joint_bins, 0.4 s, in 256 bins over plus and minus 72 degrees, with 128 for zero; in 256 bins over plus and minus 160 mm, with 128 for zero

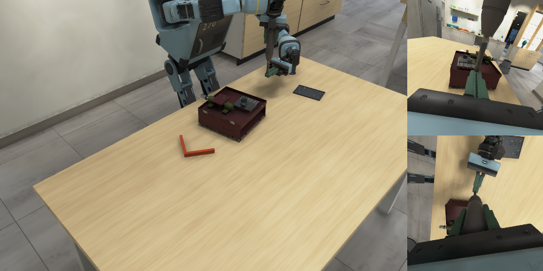R joints 127 14 -93 91 106 -91 138, 461 -12 1099, 1 0 -100, 87 49 1, 36. L joints 55 32 -55 91 -51 46 -86, 462 0 921, -1 -100 -9, -100 1 1, 1. Torso joints 459. Base. Camera 1332 -1324 1768, -55 55 -62, 71 70 0

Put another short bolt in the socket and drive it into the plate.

129 128 129 127 129 127 128 0 128 128 128 128 128 128 128 1 128 128 128 128
